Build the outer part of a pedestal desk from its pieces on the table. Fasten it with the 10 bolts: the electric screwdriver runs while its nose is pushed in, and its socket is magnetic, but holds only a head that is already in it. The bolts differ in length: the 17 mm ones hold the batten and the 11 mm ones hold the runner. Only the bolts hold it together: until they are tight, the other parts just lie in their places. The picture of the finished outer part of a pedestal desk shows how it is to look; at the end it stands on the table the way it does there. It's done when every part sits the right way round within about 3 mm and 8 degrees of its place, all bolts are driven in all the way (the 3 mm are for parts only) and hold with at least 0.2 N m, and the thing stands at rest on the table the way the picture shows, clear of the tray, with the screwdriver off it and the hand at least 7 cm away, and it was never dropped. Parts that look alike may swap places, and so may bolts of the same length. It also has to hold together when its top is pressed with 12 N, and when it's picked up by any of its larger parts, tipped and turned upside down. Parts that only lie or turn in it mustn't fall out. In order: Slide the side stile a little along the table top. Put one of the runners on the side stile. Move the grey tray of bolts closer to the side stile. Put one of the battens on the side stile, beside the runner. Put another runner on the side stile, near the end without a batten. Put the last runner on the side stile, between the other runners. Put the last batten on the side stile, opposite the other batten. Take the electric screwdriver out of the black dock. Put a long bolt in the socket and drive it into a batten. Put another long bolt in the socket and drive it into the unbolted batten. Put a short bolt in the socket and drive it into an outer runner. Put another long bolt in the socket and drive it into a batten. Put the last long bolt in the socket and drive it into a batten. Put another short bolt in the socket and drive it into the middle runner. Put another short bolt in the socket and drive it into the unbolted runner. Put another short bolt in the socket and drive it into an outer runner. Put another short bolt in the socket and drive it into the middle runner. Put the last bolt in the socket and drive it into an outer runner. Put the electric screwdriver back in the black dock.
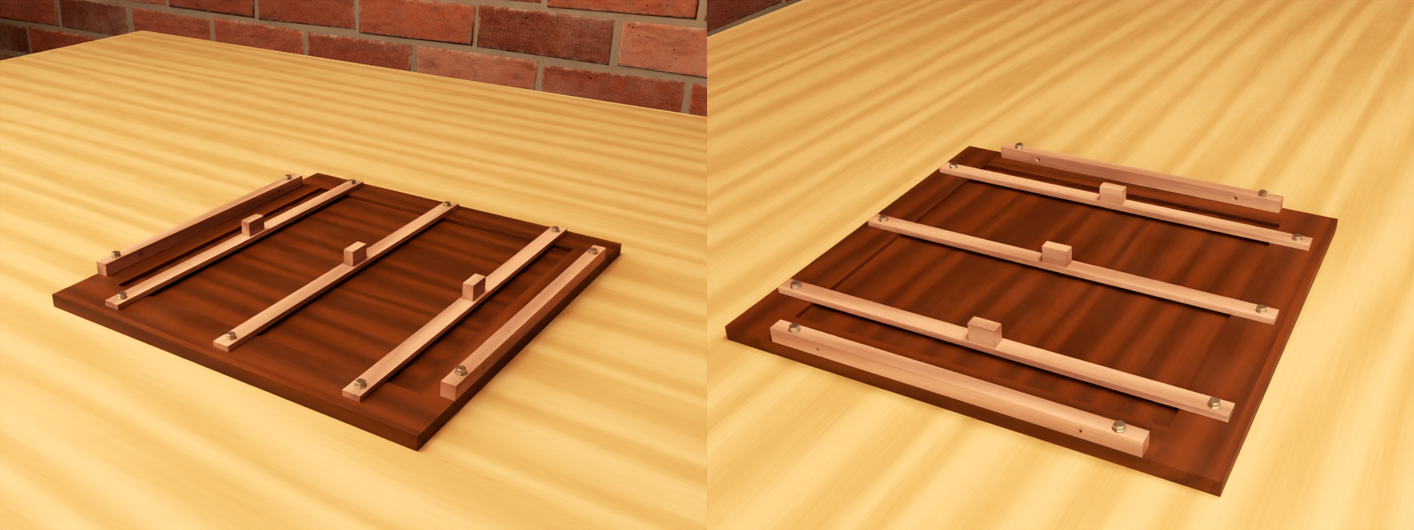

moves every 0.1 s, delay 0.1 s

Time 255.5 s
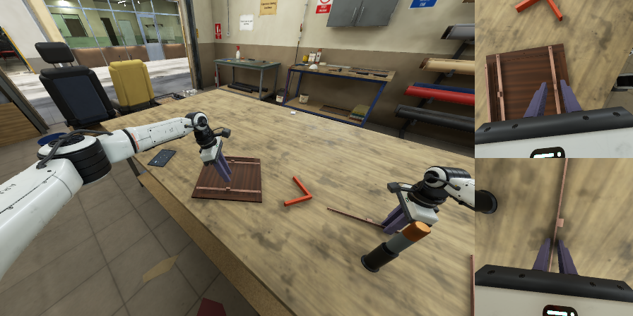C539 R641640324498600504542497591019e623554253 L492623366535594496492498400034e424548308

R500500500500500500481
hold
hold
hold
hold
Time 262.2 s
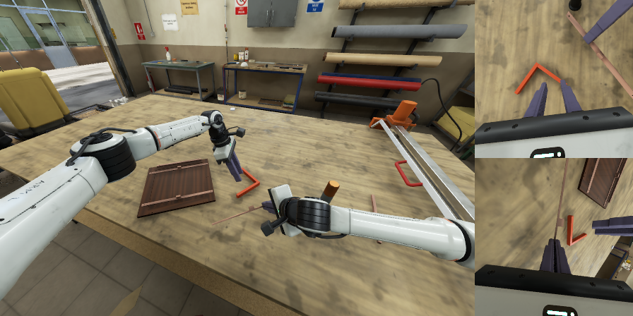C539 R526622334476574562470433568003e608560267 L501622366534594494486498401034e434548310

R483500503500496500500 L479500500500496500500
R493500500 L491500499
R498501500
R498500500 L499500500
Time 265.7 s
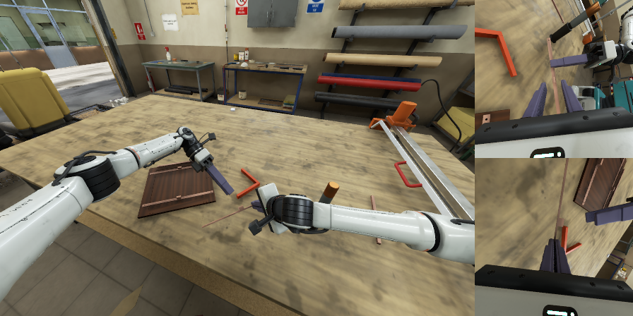C539 R518623336472575561465433566003e603561271 L496616338564557449523422442037e425559306

L513513489501500500490
L513513490
L510510492
L509508493
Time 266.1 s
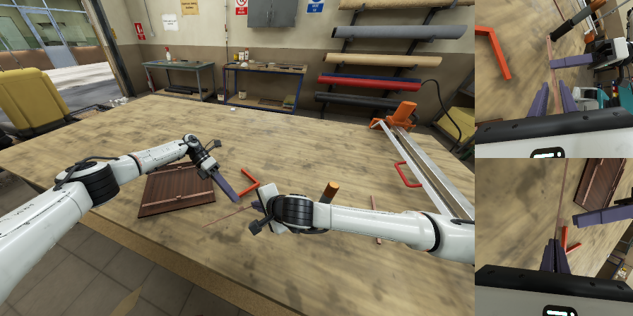C539 R518623336472575561465433566003e603561271 L502621333564558449523423441027e424562305

L508508494
L507507494
L505505495500500500503
L503503497
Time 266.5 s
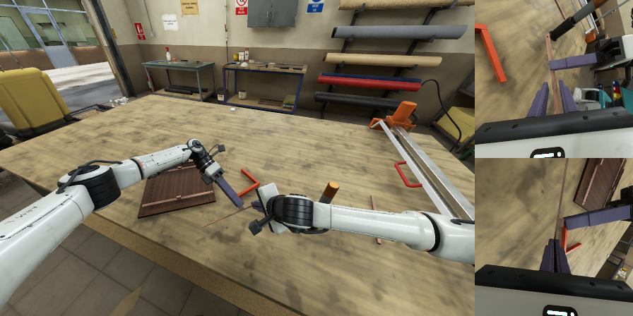C539 R518623336472575561465433566003e603561271 L505624331564558449523423441027e424564304

L502502499
L502501499500500500496
hold
hold
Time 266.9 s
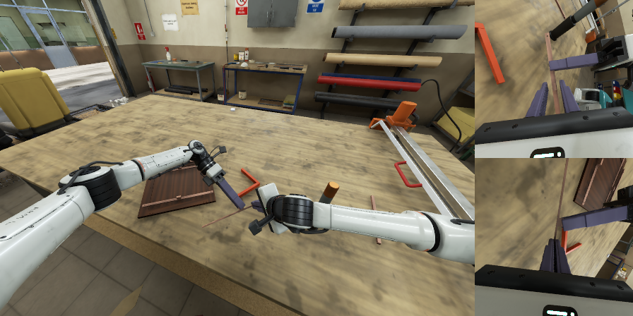C539 R518623336472575561465433566003e603561271 L506625330564558449523423441028e424565304

L500500500500500500476
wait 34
R500500500500500500527
hold
hold
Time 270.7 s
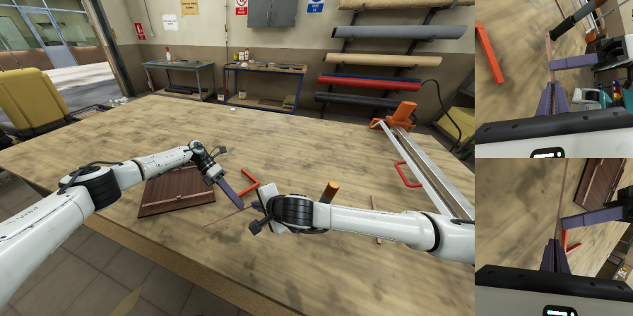C539 R518623336473575561465433566003e603561271 L506625330564558449523423441007e424565304

hold
hold
hold
R500498499
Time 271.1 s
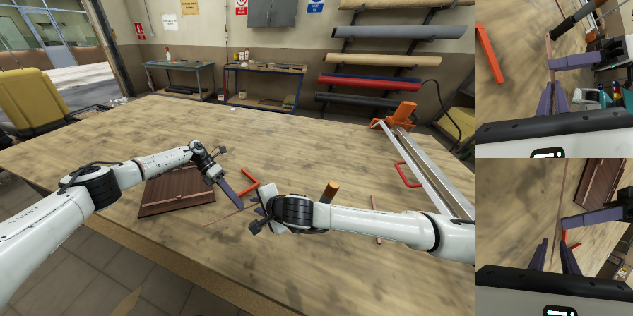C539 R518623336473575561465433566030e603561271 L506625330564558449523423441007e424565304

R503491493
R507482487
R508478484 L500500500
R507478485 L498500501
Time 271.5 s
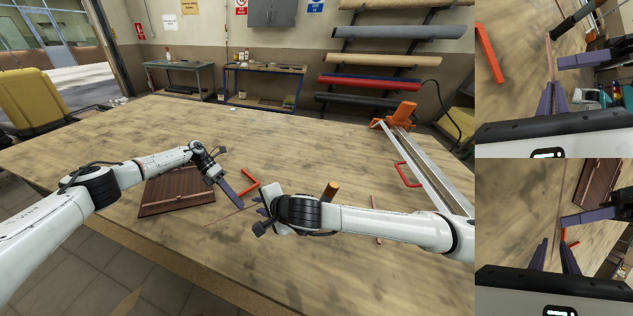C539 R520617332472574561465433566030e606559270 L506625330564558449523423441007e424565304

R507478493500499498500 L489501507504500501500
R509475502500499497500 L478501514508500502500
R514466507500499495500 L466502521511500503500
R517458509500498494500 L459503527514501504500
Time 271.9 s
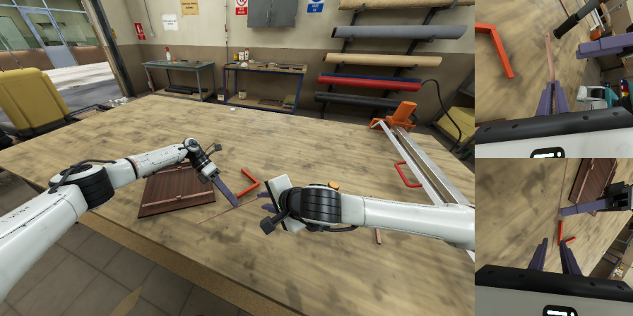C539 R524606330474575561463434565030e610553268 L499626334563563454524428435007e421564304

R518455510499497493500 L455503529515501505500
R518456510499497493504 L454503529515501506500
R516456509500498493500e502468498 L453502529515502506500
R517456510500498493500 L453501528515502506500e483486496
